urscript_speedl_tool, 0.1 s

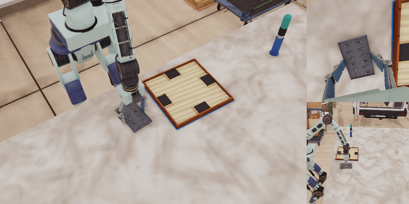R -100 1073 804, 0 100 0, 79 0 61, 96. Base. Camera 1099, -1 78 63, 100 1 0

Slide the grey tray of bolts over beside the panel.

speedl(in_tool([-0.012, 0.052, 0.009, 0.01, 0.01, 0.22]), a=5)
rq_move(98)
set_base([0.000, 0.000, 0.00])
